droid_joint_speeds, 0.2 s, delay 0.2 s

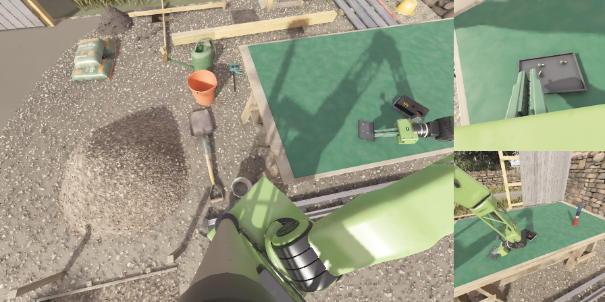R joints 13 56 98 36 78 17, 763 -19 27, -48 70 -53, 82 57 1, 6. Torso joints 578. Base. Camera -21 235 713, 25 26 -93, 72 -69 0

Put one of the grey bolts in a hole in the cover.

[-0.08, -0.06, -0.37, -0.43, -0.30, 0.11, 1.00, 0.000, 0.000, 0.000, 0.00]
